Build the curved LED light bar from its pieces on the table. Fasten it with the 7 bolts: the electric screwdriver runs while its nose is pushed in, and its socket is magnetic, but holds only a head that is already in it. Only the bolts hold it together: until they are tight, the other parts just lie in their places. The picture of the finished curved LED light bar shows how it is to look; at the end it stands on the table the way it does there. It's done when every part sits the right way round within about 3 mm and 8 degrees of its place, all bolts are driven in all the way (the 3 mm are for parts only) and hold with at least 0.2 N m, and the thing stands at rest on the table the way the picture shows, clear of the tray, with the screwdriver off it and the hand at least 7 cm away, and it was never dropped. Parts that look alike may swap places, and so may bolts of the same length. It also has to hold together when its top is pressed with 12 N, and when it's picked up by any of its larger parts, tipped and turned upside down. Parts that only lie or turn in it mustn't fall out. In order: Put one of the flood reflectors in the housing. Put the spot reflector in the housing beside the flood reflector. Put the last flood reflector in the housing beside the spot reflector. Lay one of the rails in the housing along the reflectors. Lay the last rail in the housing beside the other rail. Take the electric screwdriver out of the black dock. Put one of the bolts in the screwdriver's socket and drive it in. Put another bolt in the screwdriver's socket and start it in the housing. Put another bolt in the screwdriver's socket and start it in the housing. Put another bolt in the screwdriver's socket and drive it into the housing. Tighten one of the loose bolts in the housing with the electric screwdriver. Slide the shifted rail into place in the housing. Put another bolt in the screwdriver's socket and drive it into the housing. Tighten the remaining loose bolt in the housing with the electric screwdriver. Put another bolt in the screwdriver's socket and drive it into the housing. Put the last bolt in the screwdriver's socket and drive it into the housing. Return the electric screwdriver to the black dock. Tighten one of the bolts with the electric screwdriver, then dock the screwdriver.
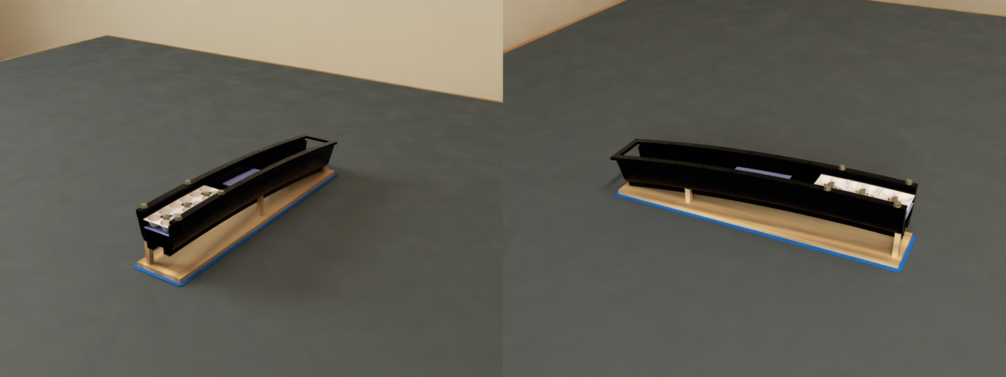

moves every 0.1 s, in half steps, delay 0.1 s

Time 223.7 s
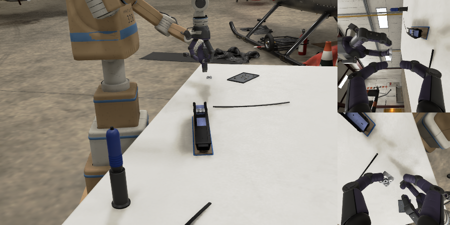C521 R527586627500600499437501577040t500471630i500528631e508496581 L532587637501499400499600499024t500521630i500480631e490565745

B501502500
B501504499
Rt500500501 B502505500
B502506500
B502507500
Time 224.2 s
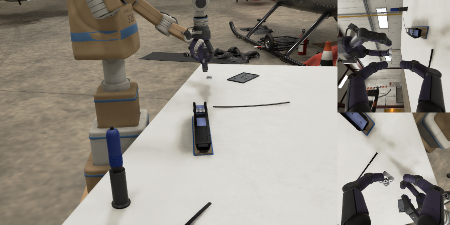C521 R527586628500600499437501578040t500471630i500528631e508496582 L533587639501499400499600499024t500521630i500480631e491565747

B503508500
B503509500
B503509500
B503510500
B504510500
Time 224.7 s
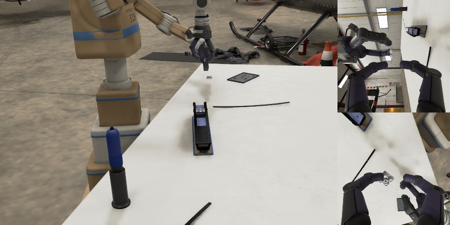C521 R529586632500600499437501578040t500471631i500528631e509496586 L534587643501499400499600499024t500521630i500480631e492565751

B504510500
Rt500500499 B504511500
B503510500
B503510500
B503509500
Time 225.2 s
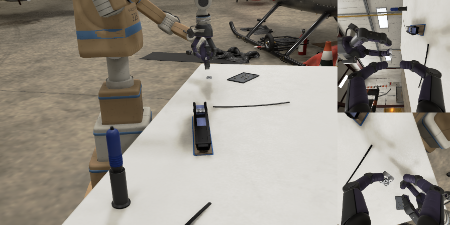C521 R531586638500600499437501578040t500471630i500528631e511496592 L536587648501499400499600499024t500521630i500480631e494565756

B503508500
B503507500
B502507500
B502506500
B501504500
